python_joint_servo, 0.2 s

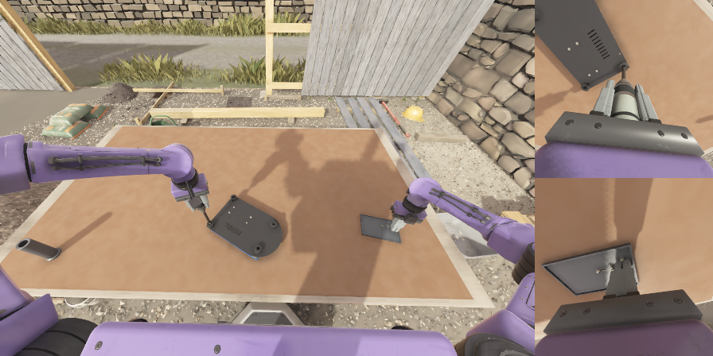R joints 72 66 78 67 -57 -87 -140, 461 -515 18, -20 5 -98, -27 -96 0, 2. L joints 135 46 32 117 -50 -69 89, 447 238 190, -1 0 -100, -35 94 0, 34. Torso joints 772. Base. Camera 127 2 724, 64 1 -77, 2 -100 0
right.servo_j([1.265, 1.153, 1.362, 1.167, -0.993, -1.512, -2.440])
right.gripper.move(0.002)
left.servo_j([2.363, 0.795, 0.557, 2.037, -0.875, -1.211, 1.551])
left.gripper.move(0.034)
torso.move(0.772)
base.move(0.000, 0.000, 0.000)

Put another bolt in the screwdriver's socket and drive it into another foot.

right.servo_j([1.264, 1.152, 1.361, 1.165, -0.990, -1.514, -2.442])
right.gripper.move(0.000)
left.servo_j([2.354, 0.794, 0.562, 2.035, -0.880, -1.210, 1.556])
left.gripper.move(0.010)
torso.move(0.771)
